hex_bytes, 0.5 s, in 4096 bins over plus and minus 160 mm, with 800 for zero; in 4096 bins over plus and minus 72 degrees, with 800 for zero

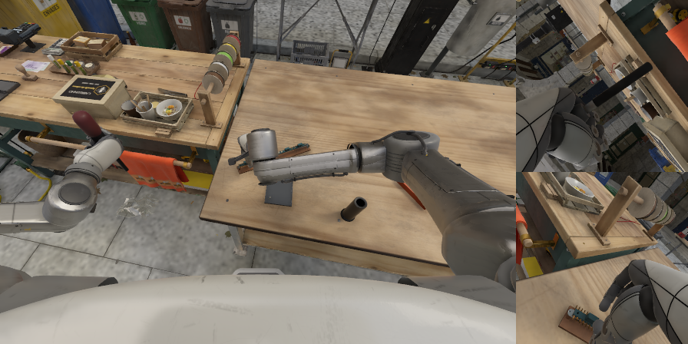R -38 624 440, 0 100 0, -33 0 94, 5, tips 17 36 123, 18 67 124, 7 47 80, -10 43 71. L -455 441 390, -71 7 70, -70 -12 -70, 0, tips 23 -66 114, 22 -45 69, 6 -43 70, -10 -39 64. Base. Head 0 58. Camera 681, 0 85 53, 100 0 0

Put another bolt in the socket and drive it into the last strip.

4485B28477FB803702FFF80781B7F78057E57F78067F97D98007FE7E36CE62260D8368437DBFFF80080080080D80A80B800800800800800800800800800800800
